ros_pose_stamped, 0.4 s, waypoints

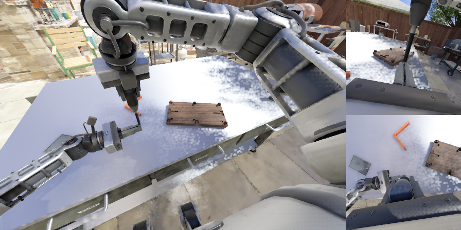R 441 11 260, 33 7 -94, 19 -98 0, 34. L 437 21 104, 17 -98 -6, -98 -17 0, 3. Base. Head -18 45. Camera 118 -25 468, 67 -21 -71, -30 -95 0
right_pose: {position: {x: 0.4413, y: 0.0114, z: 0.2599}, orientation: {x: -0.981, y: -0.095, z: -0.168, w: 0.018}}
right_gripper: {position: 0.0342}
left_pose: {position: {x: 0.4367, y: 0.0207, z: 0.1044}, orientation: {x: 0.558, y: -0.468, z: 0.525, w: 0.441}}
left_gripper: {position: 0.0026}
base: {forward: 0.0000, left: 0.0000, turn_left: 0.000}
head: {pan: -0.306, tilt: 0.784}

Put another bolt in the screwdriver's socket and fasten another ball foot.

right_pose: {position: {x: 0.4408, y: 0.0107, z: 0.2513}, orientation: {x: -0.981, y: -0.095, z: -0.167, w: 0.016}}
right_gripper: {position: 0.0242}
left_pose: {position: {x: 0.4374, y: 0.0208, z: 0.1064}, orientation: {x: 0.556, y: -0.466, z: 0.527, w: 0.443}}
left_gripper: {position: 0.0043}
base: {forward: 0.0000, left: 0.0000, turn_left: -0.001}
head: {pan: -0.298, tilt: 0.784}
